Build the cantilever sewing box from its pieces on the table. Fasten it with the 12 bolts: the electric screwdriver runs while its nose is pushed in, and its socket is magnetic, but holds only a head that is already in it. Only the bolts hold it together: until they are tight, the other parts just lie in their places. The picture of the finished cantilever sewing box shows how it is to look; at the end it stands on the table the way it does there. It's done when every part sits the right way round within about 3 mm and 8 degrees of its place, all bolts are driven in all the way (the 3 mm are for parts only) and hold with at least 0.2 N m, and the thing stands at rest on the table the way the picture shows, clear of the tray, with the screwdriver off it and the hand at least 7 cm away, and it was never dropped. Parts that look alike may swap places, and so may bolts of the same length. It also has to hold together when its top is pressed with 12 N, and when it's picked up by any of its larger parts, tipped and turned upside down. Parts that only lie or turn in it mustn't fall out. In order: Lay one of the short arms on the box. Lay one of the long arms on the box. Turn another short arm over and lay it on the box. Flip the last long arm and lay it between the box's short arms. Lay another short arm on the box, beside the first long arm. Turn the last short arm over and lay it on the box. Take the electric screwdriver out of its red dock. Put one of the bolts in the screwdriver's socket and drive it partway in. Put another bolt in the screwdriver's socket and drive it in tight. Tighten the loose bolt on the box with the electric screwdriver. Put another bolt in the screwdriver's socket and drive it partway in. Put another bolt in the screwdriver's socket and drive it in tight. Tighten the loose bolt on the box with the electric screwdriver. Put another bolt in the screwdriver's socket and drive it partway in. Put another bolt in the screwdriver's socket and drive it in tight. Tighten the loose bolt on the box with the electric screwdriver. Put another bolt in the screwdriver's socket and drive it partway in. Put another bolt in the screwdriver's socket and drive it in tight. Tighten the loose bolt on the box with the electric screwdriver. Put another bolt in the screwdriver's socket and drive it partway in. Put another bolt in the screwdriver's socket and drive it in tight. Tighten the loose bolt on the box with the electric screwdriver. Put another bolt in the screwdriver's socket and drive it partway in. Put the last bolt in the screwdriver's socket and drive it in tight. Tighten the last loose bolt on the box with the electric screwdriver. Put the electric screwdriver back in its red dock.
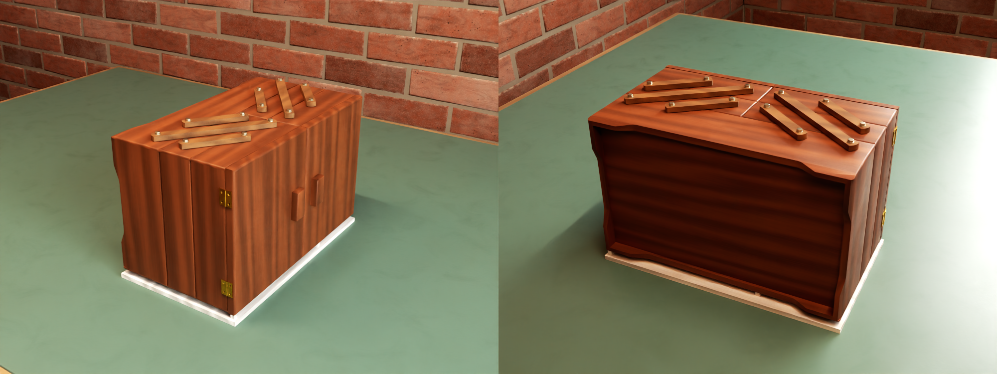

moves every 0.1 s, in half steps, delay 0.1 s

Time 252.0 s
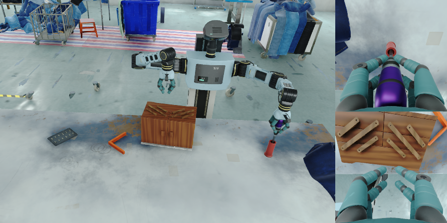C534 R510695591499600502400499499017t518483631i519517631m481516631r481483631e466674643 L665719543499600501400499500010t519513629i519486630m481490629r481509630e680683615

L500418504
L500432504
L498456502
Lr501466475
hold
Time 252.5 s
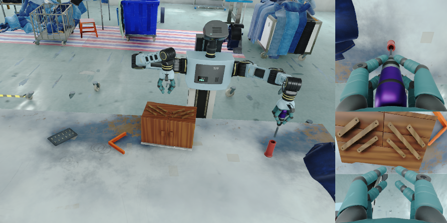C534 R510695591499600502400499499017t518483631i519517631m481516631r481483631e466674643 L665706543499600501400499500010t519513629i519486630m481491629r481508630e676677614

Li501539472r501466475
Li501539472m501532476r501466475
Li501539472m501532476r501466475
Li501539472m501532476r501466475
Li501539472m501532476r501467475
Li501539472m501532476r501467475
Li501539472m501532476r501467475
Li501539472m501532476r501466475
Li501539472m501532476r501467475
Li501539472m501532476r501467475
Li501539472m501532476r501467475
Li501539472m501532477r501467475
Li501539472m501532477r501467475
Li501539472m501532477r501467475
Li501539472m501532477r501467475
Li501539472m501532477r501467476
Li501539472m501532477r501467476
Li501539472m501532477r501467476
Li501539472m502532477r501467476
Li501539472m502532477r502467476
Li502539472m502532477r502467476
Li502539472m502532477r502467476
Lt498475486i502539471m502532476r502467475
Li502539471m502532476r502467475
Li502539472m502532477r502467476
Li502539472m502532477r502467476
Li502539472m502532477r502467476
Li502539472m502532477r502467476
Lt498476487i502539472m502532477r502467476
Li502539472m502532477r502467476
Li502539472m502532477r502467476
Li502539472m502532477r502467476
Li502539472m502532477r502467476
Li502539472m502532477r502467476
Li502539472m502532477r502467476
Li502539472m502532477r502467476
Li502539472m502532477r502467476
Li502539471m502532477r502467476
Li502539471m502532477r502467476
Li502539471m502532477r502467476
Li502539471m502532477r502467476
Li502539471m502532477r502467476
Li502539471m502532477r502467476
Li502539471m502532477r502467476
Li502539471m502532477r502467476
Li502539471m502532477r502467476
Li502539471m502532477r502467476
Li502539471m502532477r502467476
Li502539471m502532477r502467476
Li502539471m502532477r502467476
Li502539471m502532477r502467476
Li502539471m502532477r502467476
R500496502 L500494504i502539471m502532477r502467476
R500488502 L500488504i502539471m503532477r503467476
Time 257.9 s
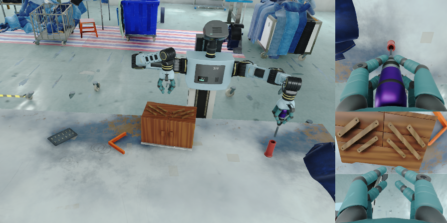C534 R510695591499600502400499499017t518483631i519517631m481516631r481483631e466674643 L665706543500600501400500500010t519513630i519487630m481491629r481508630e675677614

R500476504e502476498 L500474504i502539471m503532477r503467476e494476498
R500460504e500458498 L500458504i502539471m503532477r503467476e496458498
R500446504e500442500 L500442504500502500500i502540471m503532477r503467476e498440498
R500434504e500432498 L500430506i502540471m503532477r503467476e496432498
R500424502e500422496 L500420504i502540470m503532477r503467476e496422496
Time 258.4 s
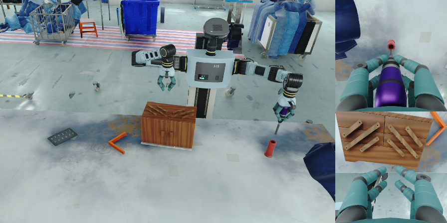C534 R510688591499600502400499498017t518483631i519517631m481516631r481483631e466666643 L665699543500600501400500501010t519513630i519487630m481491629r481508630e675668614

R500416502e500414496 L500414504i502539470m503532477r503467476e496416496
R500412502e498410496 L500410502i502539470m503532477r503467476e498412496
R500412504e496410494 L500410504i502539470m503532477r503467476e500412494
R500416504e494414494 L500412504i503539470m503532477r503467476e505414492
R500424504e491420491 L500420502i503539470m503532477r503467476e507422493
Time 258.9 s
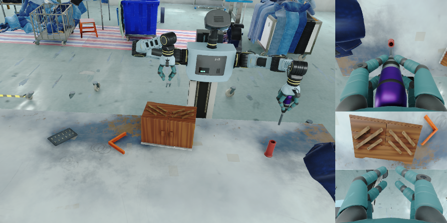C534 R510671591499600502400499499017t518483631i519517631m481516631r481483631e467649644 L665682543499600500400499501010t519513630i519487630m481491629r481508630e674651615

R500434502e489428491 L500432502i503539470m503532477r503467476e511430491
R500446502e487440489 L500444502i503539470m503532477r503467476e513444489
R502462502e487454489 L500460502i503540470m503532477r503467476e513460489
Re487472489 L500476502i503540470m503532477r503467476e513476489
R500490504 Li503540470m503532477r503467476
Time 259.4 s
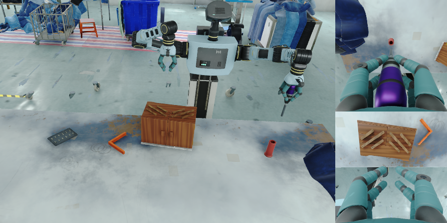C534 R510659590499600502400499498017t518483631i519517631m481516631r481483631e467638644 L665670543500600501400500501010t519513630i519487630m481491629r481508630e674640614

Li503540470m503532477r503467476
Li503540470m503532477r503467476
Li503540470m503532477r503467476
Li503540470m503532477r503467476
Li503540470m503532477r503467476
Li503540470m503532477r503467476
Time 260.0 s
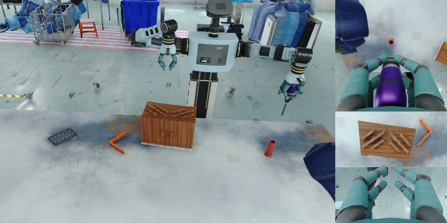C534 R510658591499600502400499499017t518483631i519517631m481516631r481483631e466637644 L665669543500600501400500501010t519513630i519487630m481491629r481508630e675640614

Li503540470m503532477r503467476 B500499500
Li503540470m503532477r503467476 B500495500
Li503540470m503532477r503467476 B500489500
R496500502 Li503540470m503532477r503467476 B500482500
Li503540470m503532477r503467477 B500475500
Li503540470m503532477r503467477 B500469500
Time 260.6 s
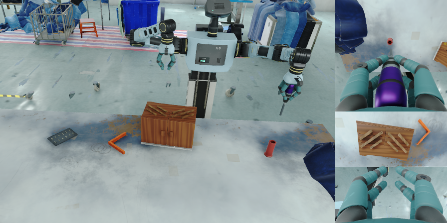C534 R505658591498600502400498498017t518483631i519517631m481516631r481483631e459637644 L660669543499600501400499501010t519513630i519487630m481491629r481508630e667639614

Li503540470m503532478r503467477 B500463500
Li503540470m503532478r503467477 B500458500
Li503540469m503532477r503467476 B500452501
Li503540469m503532477r503467476 B500448501
Li503540469m503532477r503467476 B499444500
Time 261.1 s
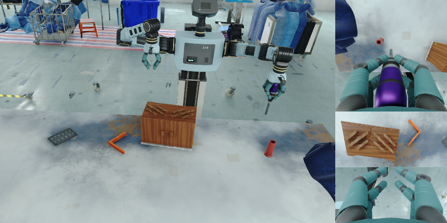C534 R483658591498600502400498498017t518483631i519517631m481516631r481483631e435637644 L638669543499600501400499501010t519513630i519487630m481491629r481508630e644640615

Li503540469m503532477r503467476 B499440500
Li503540469m503532477r503467476 B500437500
Li503540469m503532477r503467476 B500435500
Li503540469m503532477r503467476 B500433500
Li503540469m503532477r503468476 B500432501
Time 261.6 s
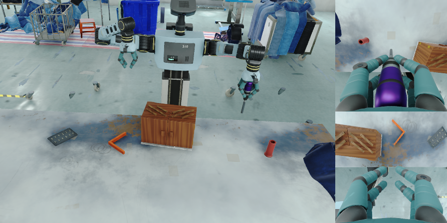C534 R449658591499600502400499498017t518483631i519517631m481516631r481483631e401637644 L604669544500600501400500501010t519513630i519487630m481491629r481508630e610640615

Li503540469m503532477r503468476 B500431501
Li503540469m503532477r503467476 B499432501
Li503540469m503532477r503467476 B499433500
Li503540469m503532477r503468476 B500435500
Li503540469m503532477r503468476 B500437500
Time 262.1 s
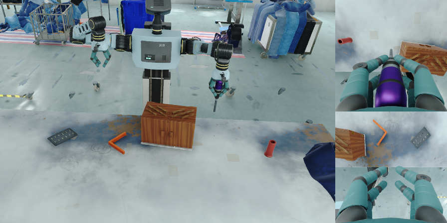C534 R412658592499600502400499498017t518483631i519517631m481516631r481483631e364637645 L567669545500600501400500501010t519513630i519487630m481491629r481508630e573639616

Li503540469m504532477r504468476 B500440500
Li503540469m504532477r504468476 B500443501
Li503540469m504532477r504468476 B500447501
Li503540469m504532477r504468476 B500452500
Li503540469m504532477r504468476 B500458500
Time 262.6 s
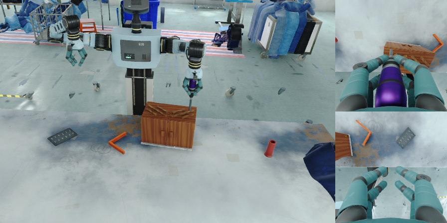C534 R381658592499600502400499498017t518483631i519517631m481516631r481483631e335637645 L536669545500600501400500500010t519513630i519487630m481491629r481508630e543639616

Li503540469m504532477r504468476 B500464500
Li503540469m504532477r504468476 B500469500
Li503540469m504532477r504468476 B500475500
Li503540469m504532477r504468476 B500482500
Li503540469m504532477r504468476 B500488500
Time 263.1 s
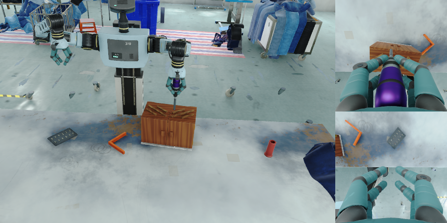C534 R364658592499600502400499498017t518483631i519517631m481516631r481483631e319637645 L519669546500600501400500500010t519513630i519487630m481491629r481508630e528640617

Li503540469m504532477r504468476
Li503540469m504532477r504468476
Li503540469m504532478r504468477
Li503540469m504532478r504468477
Li503540469m504532478r504468477
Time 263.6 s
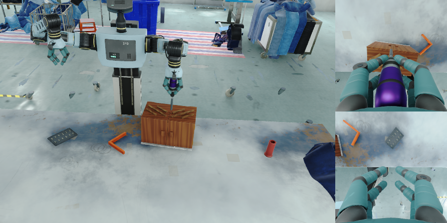C534 R363658592499600502400499498017t518483631i519517631m481516631r481483631e318637645 L518669546500600501400500500010t519513630i519487630m481491629r481508630e527639617

Li503540469m504532478r504468477
Li503540469m504532478r504468477
Li503540469m504532478r504468477
Li503540469m504532478r504468477
Li504540469m504532478r504468477
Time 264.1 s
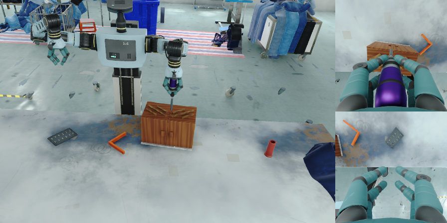C534 R362658592499600502400499498017t518483631i519517631m481516631r481483631e318637645 L517669546500600501400500500010t519513630i519487630m481491629r481508630e527639617

Li504540469m504532478r504468477
Li504540469m504532478r504468477
Li504540469m504532478r504468477
Li504540469m504532478r504468477
Li504540469m504532478r504468477
Rt500495502i500505502m500505502r500496502 Li504540469m504532478r504468477
Rt500481504i500519504m500520504r500481504 Lt498475487i504540469m504532478r504468477
Rt500464503i500536503m500537503r500464503 Li504540469m504532478r504468477
Rt500461499i500542499m500542499r500458499 Li504540469m504532478r504468477
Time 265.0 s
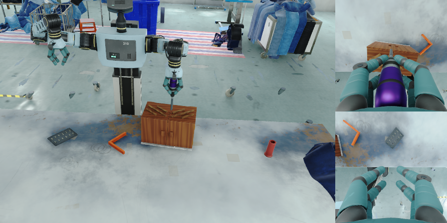C534 R362658592499600502400499498039t518471634i519527634m481527634r481473634e318637645 L517669546500600501400500500010t519513630i519487630m481491629r481508630e527639617

Rt500470496i500533496m500533496r500467496 Li504540469m504532478r504468477
Li504540469m504532478r504468477
Li504540469m504532478r504468477
Lt498475486i504540469m504532477r504468477
Li504540469m504532477r504468477
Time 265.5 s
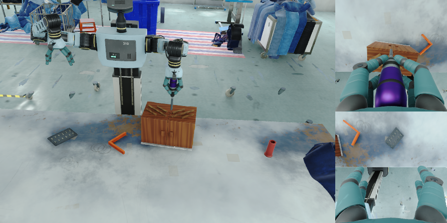C534 R362658592499600502400499498112t518435631i519565631m481566631r481435631e318637645 L517669546500600501400500500010t519513630i519487630m481491629r481508630e527639617

Li504540469m504532478r504468477
Li504540468m504532477r504468477
Li504540468m504532477r504468477
Li504540468m504532477r504468477
Li504540469m504532478r504468477
Li504540469m504532478r504468477
Li504540468m504532477r504468477
Li504540468m504532477r504468477
Li504540468m504532477r504468477
R504508502498506498500t500502500i500496501m500496501r500504501 L491498507500500502500i504540468m504531477r504468477
R514522501498516494500t500506502i500489503m500489503r500510503 L475502514501500508500i504540468m504531477r504468477
R526542500497528486500t500515504i500477505m500477505r500523505 L452506524503500514500i504540468m504531477r504468477
R536560499498540480500t500525504i500461503m500461503r500539503 L429510534506500521500i504540468m504532477r504468477
R544576498498550474500t500523502i500464500m500464500r500536500 L410514541508500527500i504540468m504531477r504468477
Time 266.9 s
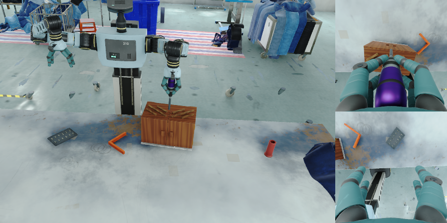C534 R365663592503600501400503508090t518445634i519551635m481551635r481449635e317640646 L512670548495600502400495500010t519513630i519487630m481491629r481508630e529641617

R550586496500558470500t500524499i500463494m500463494r500537494 L398518548510500531500i504540468m504531477r504468477
R555592494503562468500t500513497i500482494m500482494r500518494 L394518552509500533500i504540468m504531477r505468477
R554592496505564466500t500480496i500533497m500533497r500467497 L391518556509500533500i504540468m505531477r505468477
R556594496507566464500t500476497i500539499m500539499r500462499 L391520556509500533500i504540468m505531478r505468477
R556594496509566463500 L391520556509500535500i504540468m505531478r505468477
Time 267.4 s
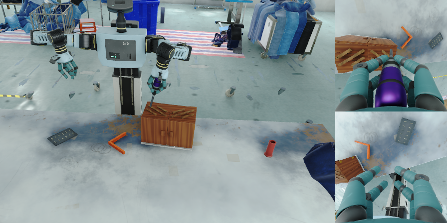C534 R376681590524597497415522549056t518458634i519531634m481531634r481469634e313647650 L490674557474596508403474499010t519513630i519487630m481491629r481508630e534648619

R556596496511564461500t500497498i500511497m500511497r500489497 L391522556511500535500i504540468m505531478r505468477
R556596498515562461500i500502499m500502499 L391526554511500535500i504540468m505531478r505468477
R556596498517560461500t500504500i500496500m500496500r500503500e495526510 L394536552511500537500i504540468m505531478r505468477
R554600496521560460500i500495501m500495501r500505501 L400548548511498537500i504540468m505531478r505468477e510548505
R555602494523560460500t500512500i500482500m500482500r500518500e500526496 L408564545511498539500i504540468m505531478r505468477
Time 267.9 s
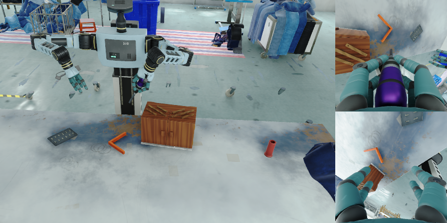C534 R389701588546588491454533583082t518450631i519549631m481549631r481451631e312654652 L467680568452587514412452497010t519513630i519487630m481491629r481508630e536657620

R556600496525558458500t500523499i500466496m500466496r500534496 L418578542511500539500i504540468m505531478r505468477
R556598498527556458500t500523498i500466494m500466494r500534494 L427588540511500539500i504540468m505531478r505468478
R554596498529552458500t500524494i500466486m500466487r500534486 L439598537509500537500i504540468m505531478r505469478
R550592496529548460500t500512496i500484491m500484492r500516491 L447602532509498535500i504540468m505531478r505469478
R546584496529544464500t500510495i500489491m500488491r500512491 L458600525507498533500i504540468m505531478r505469478
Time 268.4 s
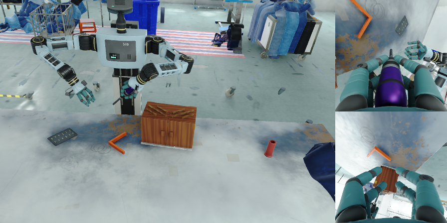C534 R401722587566574485499520598012t518480628i519508624m481508624r481492624e313660648 L450698576431570520428431492010t519513630i519487630m481491629r481508630e538670623

R540572497527536468500t500480498i500527498m500527498r500473498 L466588519506498527500i504540468m505531478r505469478
R532558497520528476500t500482494i500531500m500530498 L475568514504500520500i504540468m505531478r505469478
R520540498513518483500t500482495i500530501m500528499r500472500 L483546509503500514500i504540468m505531478r505469478
R512520501507510491500i500516499 L492524505i504540468m505531478r505469478
Rr500492499 Li504540468m505531478r505469478
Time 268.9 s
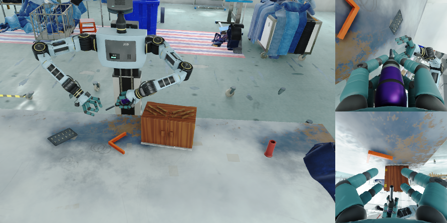C534 R408735586575563481523502597052t518465621i519533621m481534621r481467621e316666644 L443713579421557523440421489010t519513630i519487630m481491629r481508630e536680625

Li504540468m505530478r505469478
Li504540468m505530478r505469478
Li504540468m505530478r505469478
Li504540468m505530478r505469478
Li504540468m505530478r505469478
Li504540468m505530479r505469478
Li504540468m505530479r505469478
Li504540468m505530479r505469478
Li504540468m505530478r505469478
Li504540468m505530479r505469478
Li504540468m505530479r505469478
Li504540468m505530479r505469478
Li504540468m505530479r505469478
Li504540468m505530479r505469478
Li504540468m505530479r505469478
Li504540468m505530479r505469479
Li504540468m505530479r505469479
R498500502498498502500i500498500m500499500r500502500 L502494502500500498500i504540468m505530479r505469479
R490504499491492507500t500503499i500494499m500495499r500506499 L508478505498500494500i504540468m505530479r505469478
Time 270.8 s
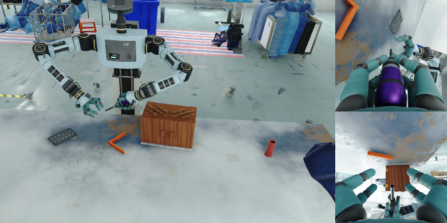C534 R409735586576562481524501597059t518462621i519538620m481538620r481462620e316666644 L443714579420556523441420489010t519513630i519487630m481491629r481508630e536680625

R478508496481482515500t500507499i500488498m500488498r500512498 L514460505497500488500i504540468m505530479r505469478
R464512493470470522500t500514495i500479493m500479493r500521493 L521436508495500482500i504540468m505530479r505469478
R451516490460456529500t500513495i500481492m500481492r500519492 L529420508494500477500i504540468m505530479r505469479
R435522485449442536500t500516491i500478487m500478487r500522487 L533404509492500473500i504540468m505530479r505469479
R425528482442432544500t500513487i500484483m500484483r500516483 L539398509492500469500i504540468m505530479r505469479
